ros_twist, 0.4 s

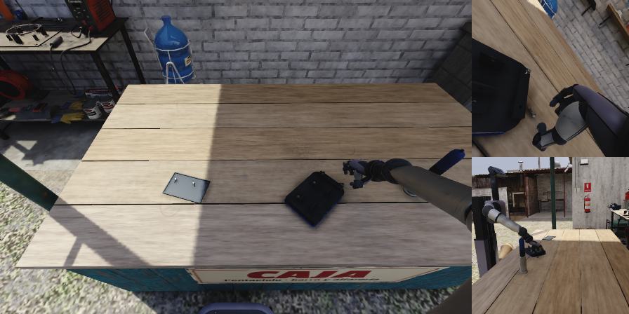R 543 -405 36, 0 2 -100, 99 11 1, 23, tips 13 12 92, 14 58 91, 5 37 62, -8 34 55. Base. Head 0 50. Camera 128 -3 651, 64 0 -77, 0 -100 0

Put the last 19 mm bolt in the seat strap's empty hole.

twist: {linear: {x: -0.001, y: 0.001, z: -0.026}, angular: {x: -0.02, y: 0.01, z: -0.02}}
gripper: {position: 0.015}
thumb: {thumb_x: 0.000, thumb_y: 0.004, thumb_z: -0.002}
index: {index_x: 0.002, index_y: -0.009, index_z: -0.004}
middle: {middle_x: 0.000, middle_y: 0.000, middle_z: -0.005}
ring: {ring_x: 0.000, ring_y: -0.001, ring_z: -0.004}
cmd_vel: {linear: {x: 0.000, y: 0.000}, angular: {z: 0.000}}
head: {pan: 0.00, tilt: 0.00}
